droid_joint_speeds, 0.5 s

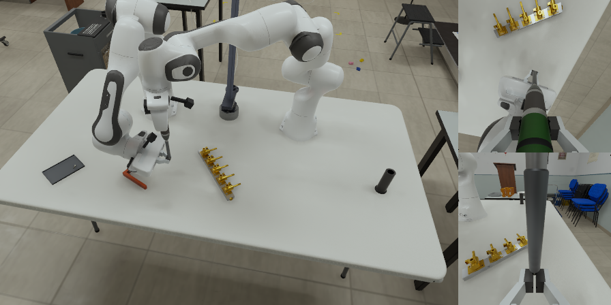R joints 35 24 -33 138 95 89 22, 500 -150 155, 0 98 -20, 100 0 1, 3. L joints 11 27 47 88 -20 73 -10, 500 -140 350, 0 0 -100, 95 32 0, 31. Camera 1295 226 1075, -69 -12 -72, -19 98 2

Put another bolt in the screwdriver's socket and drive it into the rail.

[0.00, 0.00, 0.00, 0.00, 0.00, 0.00, 0.00, 0.78, 0.00, 0.00, 0.00, 0.00, 0.00, 0.00, 0.00, 1.00]
